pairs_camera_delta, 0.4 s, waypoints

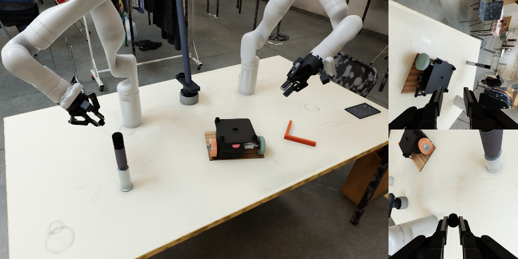R -345 -38 1034, 48 52 71, -48 83 -28, 18. L 347 -153 1089, -71 70 4, -48 -44 -76, 36. Camera 787, 1 -81 -59

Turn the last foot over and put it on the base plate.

R: position x=+83 y=-32 z=-27 rotation rx=+2.2 ry=+3.6 rz=-11.7 grip=-18 | L: position x=-30 y=+18 z=-15 rotation rx=+3.0 ry=-15.7 rz=+10.8 grip=+1
